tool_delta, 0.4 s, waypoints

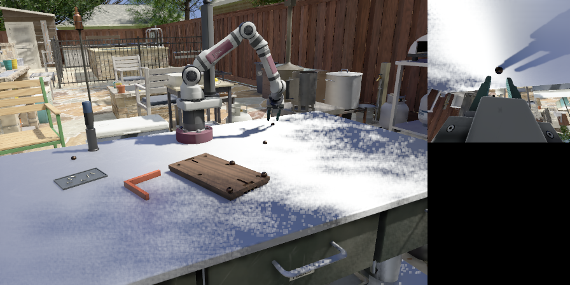R 293 407 1612, 4 77 64, -100 0 7, 34. Camera 444, -1 31 95, 100 3 0

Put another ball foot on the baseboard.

R512499516500500500497
